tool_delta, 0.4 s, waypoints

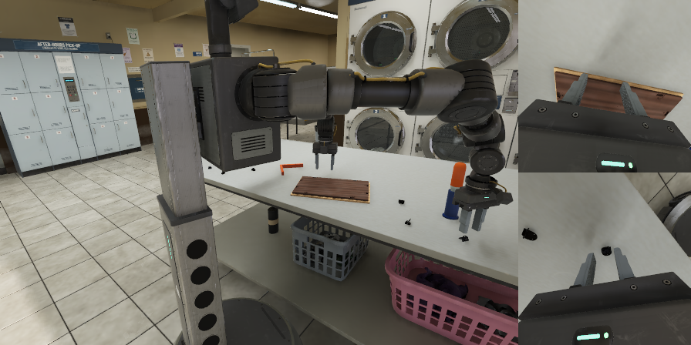R 594 443 708, 0 100 1, -98 0 -20, 34. L 298 428 1282, -1 100 -1, 93 0 -37, 60. Base. Camera 492, -2 32 95, 100 5 0

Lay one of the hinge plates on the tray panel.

R503502536500501500500 L500500500 B500500500
